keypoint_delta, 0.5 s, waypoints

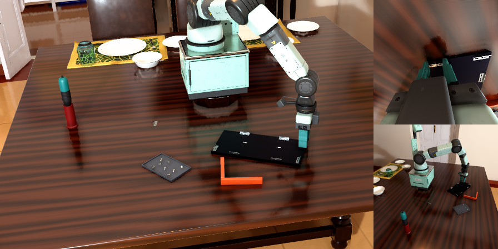R 353 924 1485, 0 100 0, -36 0 -93, 35. Camera 947, -3 49 87, 100 6 0

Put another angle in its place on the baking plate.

R500499500506500515495501487
